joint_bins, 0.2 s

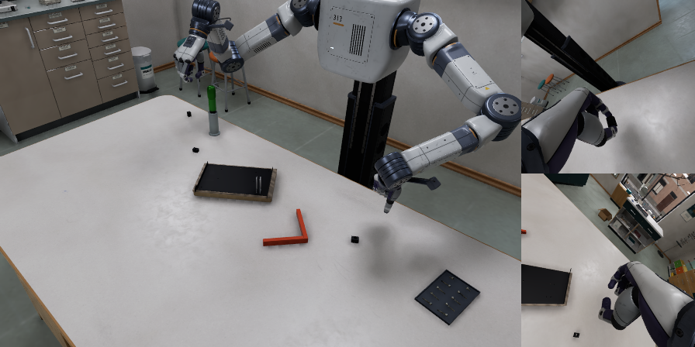R joints 41 41 -11 113 48 -103 17, 549 -300 340, 0 0 -100, 99 17 0, 9, tips 17 30 106, 18 65 108, 6 44 74, -10 40 66, -21 39 59. L joints 45 61 -65 91 97 -100 -131, 386 353 88, 1 -1 -100, 93 38 0, 7, tips 15 -31 124, 16 -62 125, 7 -45 63, -10 -43 56, -22 -42 51. Torso joints 750. Base. Camera 1297 684 856, -59 -55 -59, -68 73 0

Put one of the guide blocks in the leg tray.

128 128 128 128 128 128 128 25 128 128 128 128 128 128 128 128 128 128 128 128 128 128 128 135 123 124 137 117 112 109 0 128 128 128 128 128 128 128 128 128 128 128 128 128 128 128 128 128 128 128
